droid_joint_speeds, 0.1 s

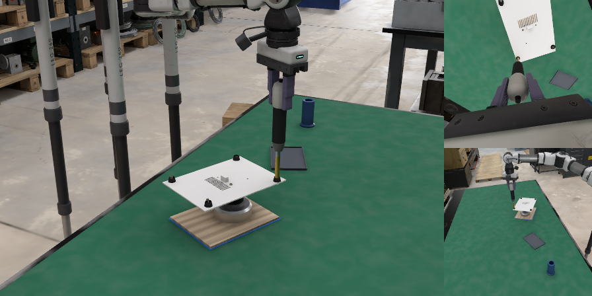R joints 72 100 -88 66 -81 96 114, 738 -392 284, 0 1 -100, -87 50 0, 35. Torso joints 679. Base. Camera 1157 -1436 670, -43 81 -40, 88 47 -1

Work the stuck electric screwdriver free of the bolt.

[0.00, 0.00, 0.00, 0.00, 0.00, 0.00, 0.00, 0.77, 0.000, 0.000, 0.000, 0.00]
